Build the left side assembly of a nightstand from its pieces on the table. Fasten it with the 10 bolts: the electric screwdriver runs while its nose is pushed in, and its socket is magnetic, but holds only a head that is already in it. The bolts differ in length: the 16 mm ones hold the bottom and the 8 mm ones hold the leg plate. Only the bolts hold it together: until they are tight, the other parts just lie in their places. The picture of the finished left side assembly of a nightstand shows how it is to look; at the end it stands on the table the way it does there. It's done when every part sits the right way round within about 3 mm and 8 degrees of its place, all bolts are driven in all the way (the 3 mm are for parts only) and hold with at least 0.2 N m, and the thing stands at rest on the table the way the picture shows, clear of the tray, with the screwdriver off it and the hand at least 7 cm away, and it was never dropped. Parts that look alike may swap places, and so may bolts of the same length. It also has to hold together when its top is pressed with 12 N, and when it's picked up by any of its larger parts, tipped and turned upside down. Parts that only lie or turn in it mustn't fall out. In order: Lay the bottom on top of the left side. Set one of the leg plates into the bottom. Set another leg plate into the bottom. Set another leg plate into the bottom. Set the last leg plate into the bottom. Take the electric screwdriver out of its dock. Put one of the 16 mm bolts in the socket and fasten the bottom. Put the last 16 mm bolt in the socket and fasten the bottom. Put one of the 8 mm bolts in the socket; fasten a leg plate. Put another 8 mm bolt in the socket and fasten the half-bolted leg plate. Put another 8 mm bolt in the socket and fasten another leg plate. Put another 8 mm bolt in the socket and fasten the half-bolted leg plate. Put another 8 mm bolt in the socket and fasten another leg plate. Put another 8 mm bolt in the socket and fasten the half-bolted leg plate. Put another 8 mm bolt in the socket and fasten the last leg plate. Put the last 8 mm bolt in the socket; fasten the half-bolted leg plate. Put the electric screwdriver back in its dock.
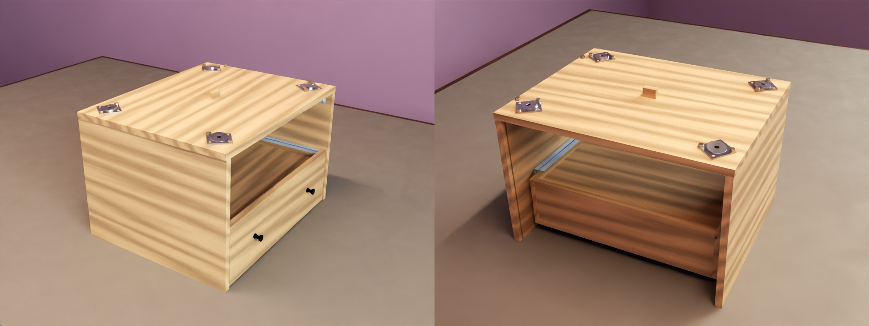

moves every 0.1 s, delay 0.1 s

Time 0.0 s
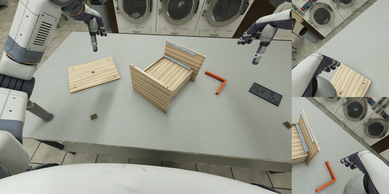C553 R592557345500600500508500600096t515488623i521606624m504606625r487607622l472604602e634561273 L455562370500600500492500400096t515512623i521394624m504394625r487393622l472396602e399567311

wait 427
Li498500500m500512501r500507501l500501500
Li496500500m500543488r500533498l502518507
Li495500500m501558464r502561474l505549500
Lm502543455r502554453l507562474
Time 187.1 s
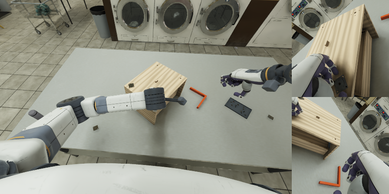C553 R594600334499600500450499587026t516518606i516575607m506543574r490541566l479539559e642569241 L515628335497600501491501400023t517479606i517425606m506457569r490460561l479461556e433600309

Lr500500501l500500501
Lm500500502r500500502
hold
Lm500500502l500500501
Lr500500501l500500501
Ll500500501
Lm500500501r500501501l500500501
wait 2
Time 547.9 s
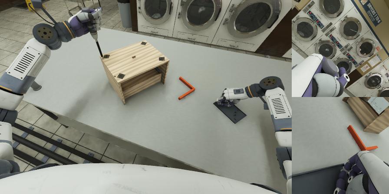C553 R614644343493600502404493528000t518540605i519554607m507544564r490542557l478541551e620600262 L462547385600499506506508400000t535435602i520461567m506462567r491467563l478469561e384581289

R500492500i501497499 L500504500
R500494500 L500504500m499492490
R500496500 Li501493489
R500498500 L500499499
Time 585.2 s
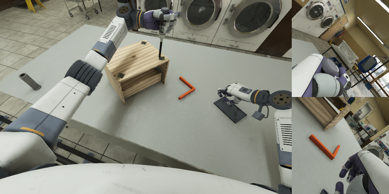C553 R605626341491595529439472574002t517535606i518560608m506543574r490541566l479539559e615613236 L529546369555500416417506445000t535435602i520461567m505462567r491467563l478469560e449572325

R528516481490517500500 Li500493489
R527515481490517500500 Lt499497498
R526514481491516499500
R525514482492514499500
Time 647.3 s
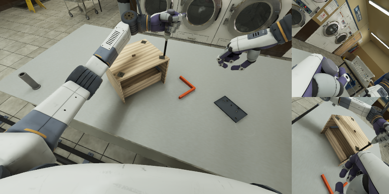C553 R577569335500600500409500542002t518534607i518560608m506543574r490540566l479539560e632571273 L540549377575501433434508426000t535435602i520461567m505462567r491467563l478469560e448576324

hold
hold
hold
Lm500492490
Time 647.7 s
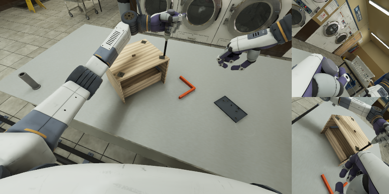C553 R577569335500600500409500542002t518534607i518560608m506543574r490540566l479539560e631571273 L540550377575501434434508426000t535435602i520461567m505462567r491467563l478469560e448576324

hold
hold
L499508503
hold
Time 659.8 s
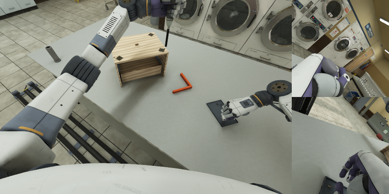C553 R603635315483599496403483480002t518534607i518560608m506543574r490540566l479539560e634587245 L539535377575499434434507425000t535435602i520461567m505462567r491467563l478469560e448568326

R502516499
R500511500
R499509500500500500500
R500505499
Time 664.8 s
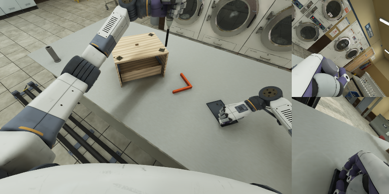C553 R604643315483599496404483478000t518538605i519556606m507543569r490540561l479540555e632591246 L539535377575499434434507425000t535435603i520461567m505462567r491467563l478469560e448568326

R501501502501500497500t500502500m500500497l500500498 Lt499496497
R502502502501500496500t500502500i500498500m500500497r500501498l500500498
R503502501501500495500m500500497l500501498
R503502501501500495500t500501500i500498500m500501498r499501499 Lm500492490
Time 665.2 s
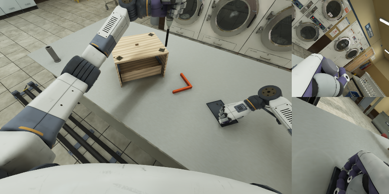C553 R604643316488599497403487478000t518540604i519554606m507543566r491541558l479540553e632591247 L539535377575499434434507425000t535435602i520461567m506462567r491467563l478469560e448568326

R504502501501500495500r499501499l500501499
Rt500502500m500501499 Lr499489492
R501503500r500501499 Lt499497498l500490488
Rr500501499 Lm499492490
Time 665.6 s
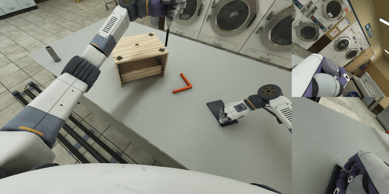C553 R605643316493600498403493478000t518541605i519554606m507544564r490542557l479541552e632590247 L539535377575499434434507425000t535435602i520461567m506462567r491467563l478469560e448568326

Ri501497499
hold
Lr499490491
hold
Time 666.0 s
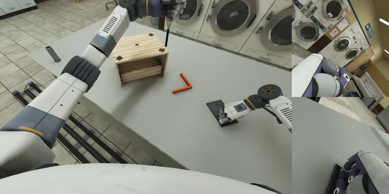C553 R606643316493600498403493478000t518541605i519554606m507545564r490542557l479541552e632590247 L539535377575499434434507425000t535435602i520461567m505462567r491467563l478469560e448568326

hold
Ri500498499 Ll499490488
hold
Re492514499 Lm500492489
hold
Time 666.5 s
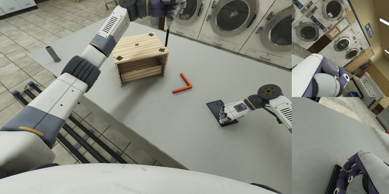C553 R605643316493600498403493478000t518541605i519554606m507545564r490542557l479541552e632590247 L539535377575499434434507425000t535435602i520461567m505462567r491467563l478469560e448568326

hold
R500502500 Ll500491488
R500501500 Lr498490491
R500500500
R500499499
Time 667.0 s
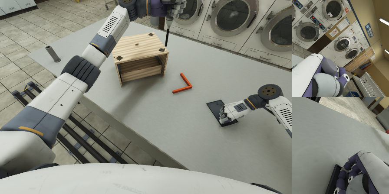C553 R605643316493600498403493478000t518541605i519554606m507545563r490542557l479541552e630593246 L539535377575499434434507425000t535435602i520461567m505462567r491467563l478469560e448568326

R500497499i500497499
R500494500t500502499
R500492500
R500491500t500503499
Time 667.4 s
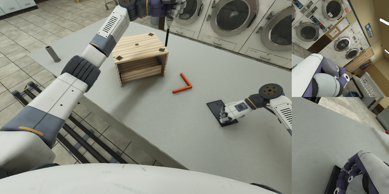C553 R605642316493600498403493478000t518541605i519554607m507545563r490542557l479541552e631593246 L539535377575499434434507425000t535435602i520461567m505462567r490467563l478469560e448568326

R500492500 Lr499490491
R500493500
R500495500
R501497500
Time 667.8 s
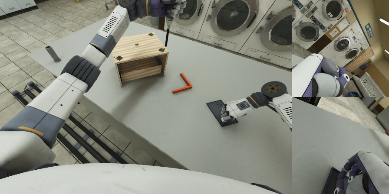C553 R605638316493600498403493478000t518541606i519554607m507545563r490542557l479541552e631592246 L539535377575499434434507425000t535435602i520461567m505462567r490467563l478469560e448568326

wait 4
Lm501492489
hold
hold
Lr499489491
Ri501497499 Li502493490
hold
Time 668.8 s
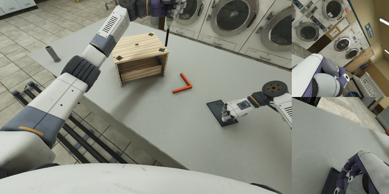C553 R606638316493600498403493478000t518541606i519554607m507545563r490542557l479541552e631591246 L539535377575499434434507425000t535435602i520461567m506462567r491467563l478469560e448568326

Lm500492489
Rt500504498i500496498 Li501493490
Lm499492490l500492488
hold
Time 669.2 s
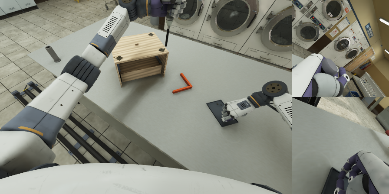C553 R606638316493600498403493478000t518541606i519554607m507545563r490542557l479541552e631591246 L539535377575499434434507425000t535435602i521461567m506462567r491467563l478469560e448568326

Rt501504498
hold
hold
Li500493490
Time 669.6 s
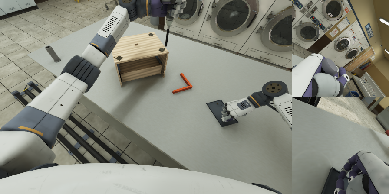C553 R606638316493600498403493478000t518541606i519554607m507545563r490542557l479541552e631591246 L539535377575499434434507425000t535435602i521461567m505462567r491467563l478469560e448568326

Lt499498497
hold
hold
hold
Lt500498499
hold
Lt500498500
hold
hold
hold
Li501493490m500492489
hold
hold
Lt499497499
hold
hold
hold
Lt499497498
hold
hold
Lt499497497
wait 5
R499497500 L500499499
R499491500 L500497496500501500500
R495485501502499502500 L500495493499502500500m501492490
R487479503505496505500 L499493492499502501500
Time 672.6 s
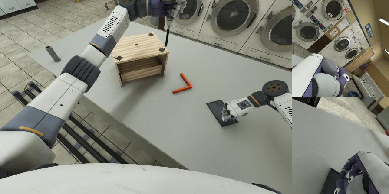C553 R605637316493600498403493478000t518541606i519554607m507545563r490542557l479541552e632591246 L539534377574499433433507426000t534434601i520461567m505462567r491467563l478469560e448568325

R478474505508494508500 L499492490499503501500t499497499
R472472507510493510500i501497499 L499490486499504500500
R468472508511492512500 L500488482498505500500
R468473509511492513500 L500487480498506500500m500492489l501492488
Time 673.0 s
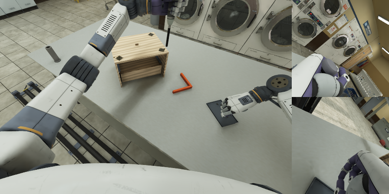C553 R597626319483598508406486469000t518541606i519554608m507545563r490542557l479541552e631591247 L539531373571497430430505428000t534435602i520461567m506462567r491467563l478469560e447568325

R468472509511491513500i500497498 L499486479498506500500
R468472508511491513500 L499485479497506500500
R467472508512492513500 L499484478497507500500
R467472509512492513500 L500483477497507500500m499492490
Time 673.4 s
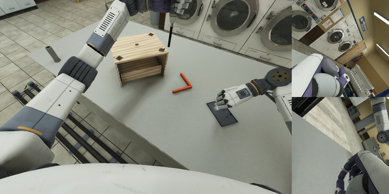C553 R583615323464591519414476455000t518541606i519554608m507545563r490542557l479541552e628595251 L539526364566494425425503434000t535435602i520461567m506462567r491467563l478469560e445569325

R468472510511492512500 L500483477497507500500l500492488
R467472510511491512500 L500484477497507501500i502493490e496495501
R467473509511491513500 L499485478498507501500l499490488
R467473509512492513500 L499485478498507500500
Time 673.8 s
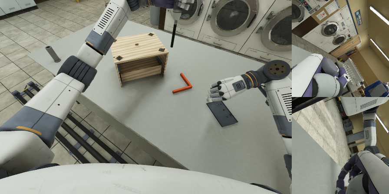C553 R570604327448581528424471443000t518541606i519554608m507545563r490542557l479541552e622600258 L538519355559490420419500441000t534435602i520461567m505462567r491467563l478469560e445568326

R467473510512492513500 L500484477497507500500
R467473510511491513500 L500484476497506500500i501493490
R468474510511491512500 L499486479497506500500
R468474510511492512500 L498491482498505500500
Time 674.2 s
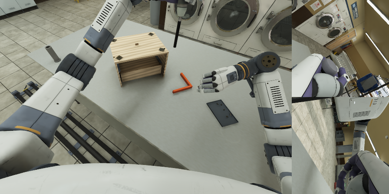C553 R555591331431565532437469429000t518541606i519554608m507545563r490542557l479541552e614604268 L538513346551487415414497449000t535435602i521461567m505462567r491467563l478469560e444566326

R467473510511492513500e476502523 L499495483499504500500
R466473510512492513500 L499499486499503500500
R467474510512492512500 L499503488499503500500t500497497i500493490
R469476510510493511500 L500507492
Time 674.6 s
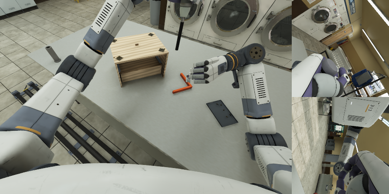C553 R541580335417546531453471417000t518541606i519554608m507545563r490542557l479541552e604605278 L537510338545484412411496455000t535435602i521461567m505462567r491467563l478469560e444568325

R475480509508494509500 L500508495500501500500m500492489
R481485506507495507500 L500510495500501500500t499497498
R489491503504497505500 L500510496
R495496501 L500508497
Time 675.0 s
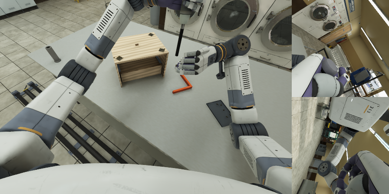C553 R528570339408528527466478409000t518541606i519554608m507545563r490542557l479541552e594605286 L537513334542482411410496458000t535434601i520461567m505462567r491467563l478469560e444572324

L500507498t499498499
L500506498
L500505499
Le496499500
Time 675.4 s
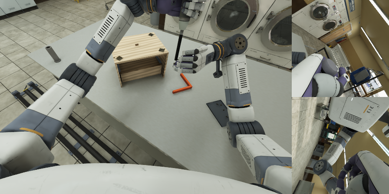C553 R527568339407525527468478408000t518541606i519554608m507545563r490542557l479541552e592605287 L537516334542482411409496458000t535434601i520461567m505462567r491467563l478469560e443574324

hold
hold
R500499500501500500500 Li501493490
hold
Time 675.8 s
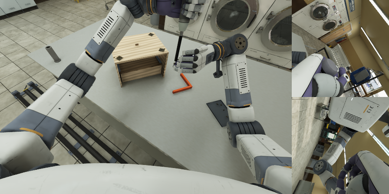C553 R527568339407526527467478408000t518541606i519554608m507545563r490542557l479541552e593605287 L537517334542482411409496458000t535435601i520461567m505462567r491467563l478469560e442574324

L500500499
hold
hold
Lm501492490
hold
Lt500498499l500490487
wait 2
Lm500492489
Rt501504497
hold
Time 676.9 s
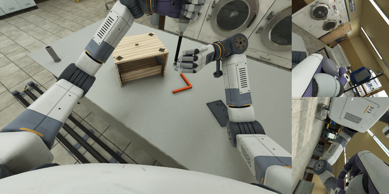C553 R527568339407525527467479408000t518541606i519554608m507545563r490542557l479541552e593605287 L537517333542482411409496458000t535435602i520461567m506462567r491467563l478469560e442574324

hold
Lm499492490
Lt499497499
Ll499490488
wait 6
Li502493490
Lt499497497
hold
Lm500492489
Li501493490
hold
hold
hold
Li500493490
Lt499497499
hold
hold
hold
hold
L499499500500502500500
L497499500500507499500
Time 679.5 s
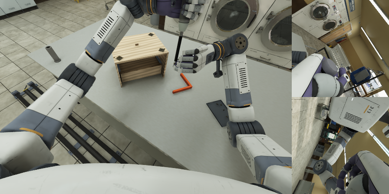C553 R527568339407525527467479408000t518541606i519553607m507545563r490542557l479541552e593605287 L537517333542482411409496458000t535435602i520461567m505462567r491467563l478469560e442574324

L495499500499512498500
L494499501499515497500
L494499501498516497500
L494500501498516498500m501492490
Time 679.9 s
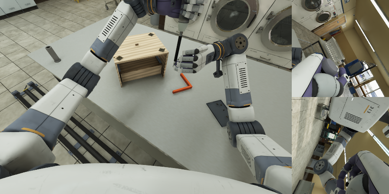C553 R527568339407525527467479408000t518541606i519553607m507545563r490542557l479541552e593605287 L535517334529480406404498471000t535435602i520461567m505462567r491467563l478469560e447573324

L495500500499512498500
L497499500500507499500
Lt499497497
Li501493490
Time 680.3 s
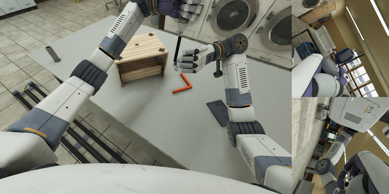C553 R527568339407525527467479408000t518541606i519553607m507545563r490542557l479541552e592605287 L532517334512477404401500487000t535435602i520461567m506462567r491467563l478469560e454571324

Lm500492490
hold
hold
Lm499492489
Lt499497499
hold
hold
hold
Lt499497498
hold
hold
Lr498490491
hold
Ll500490487
hold
Li502493489m500492490
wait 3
Li501493490
Lr499489492
hold
Ll500490488
hold
hold
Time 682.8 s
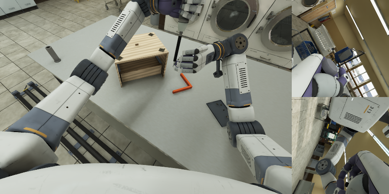C553 R527568339407525527467479408000t518541606i519553607m507545563r490542557l479541552e593605287 L532517334511477403401499488000t535435602i521461567m505462567r491467563l478469560e454571325

hold
Li500493490r499490491
Ll499490488
L500501499m501492489
L501502498
L500503498
L500502499
L500502500
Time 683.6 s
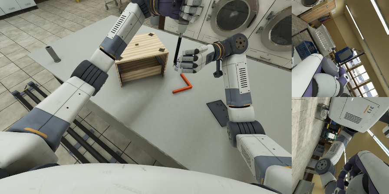C553 R527568339407525527467479408000t518541606i519553607m507545563r490542557l479541552e593605287 L532518333511477403401500489000t534435602i520461567m506462567r491467563l478469560e454571324

Lm500492490
L500501499
Li501493490
R500500500500498501500
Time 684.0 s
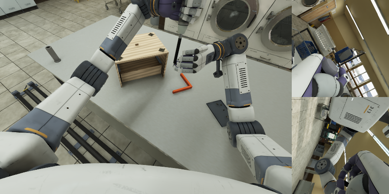C553 R527568339407525527467479408000t518541606i519554607m507545563r490542557l479541552e592605287 L532519333511477403401499488000t534435602i520461567m506462567r491467563l478469560e454572324

R501500500500494502500 Lm499492489
R501500500500490502500 L500500500
R500500501501489502500e497491511
Re507491505
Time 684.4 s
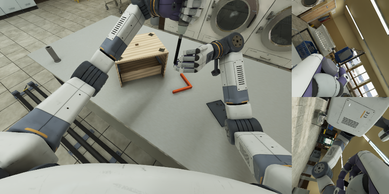C553 R527568339405523520475478406000t518541606i519554607m507545563r490542557l479541552e591604289 L532519333511477403401500489000t534435602i520461567m505462567r491467563l478469560e454572324

R500500499500503499500
R500500498499510498500e515502489 L500500499
R500500498499512497500 Lt500497497
R500500499499512497500
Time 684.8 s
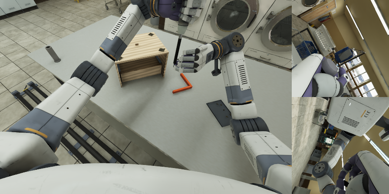C553 R527568339406524523472478406000t519541606i519554607m507545563r490542557l479541552e595602289 L532519333511477403401499488000t534435602i520461567m505462567r491467563l478469560e454572324

R500499499500510498500
L500500499
R500500500500498501500 Lt499498499m500492490
R500500500500495501500t500504498
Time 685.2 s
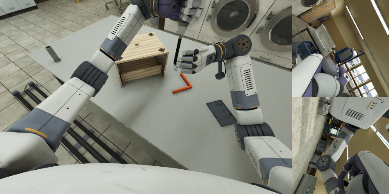C553 R527568339409527533462479410000t519541606i519554607m507545563r490542557l479541552e598604285 L532519333511477403401500488000t535434601i520461567m505462567r491467563l478469560e454572324

hold
L500499500
L500498500
L500496500
